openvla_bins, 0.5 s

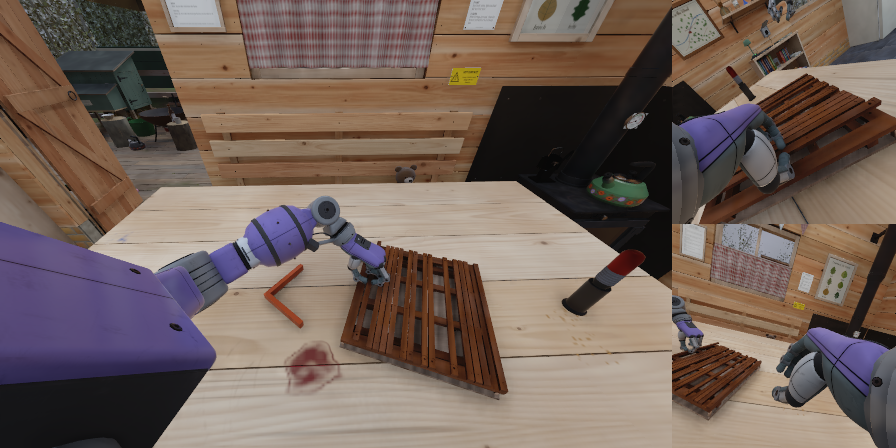R 443 201 204, -29 36 89, 21 -88 42, 22, tips 15 28 124, 23 65 125, 7 65 125, -10 40 66. L 88 153 571, 14 86 49, -94 -5 34, 0, tips 18 -36 106, 19 -57 107, 7 -45 63, -10 -43 55. Base. Head 38 38. Camera 515, 0 -79 -62

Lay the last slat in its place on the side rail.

128 128 128 128 128 128 57 128 128 128 128 128 128 128 128 128 128 128 128 128 133 131 122 125 123 0 128 128 128 128 128 128 128 128 128 128 128 128 128 128 128 128 128
